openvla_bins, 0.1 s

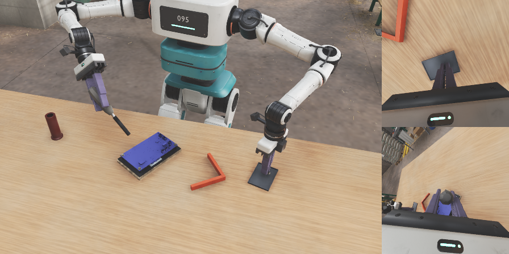R -307 -73 1118, 31 95 -8, -70 29 65, 30. L 271 155 1180, -2 77 64, 64 -48 60, 4. Base. Camera 893, 1 -77 -64

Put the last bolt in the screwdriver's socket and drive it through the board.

128 128 128 128 128 128 1 121 123 125 126 134 136 0 128 128 128
